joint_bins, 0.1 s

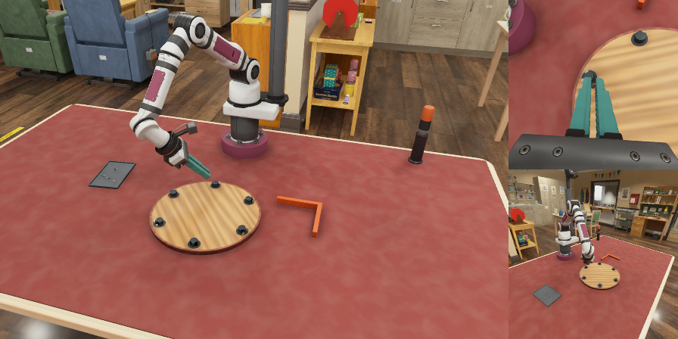R joints 19 48 94 -7 89 11, 312 -26 77, -43 47 -77, 87 45 -22, 6. Camera 1225 368 724, -81 -22 -54, -27 96 1

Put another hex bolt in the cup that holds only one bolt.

119 122 134 128 118 131 0
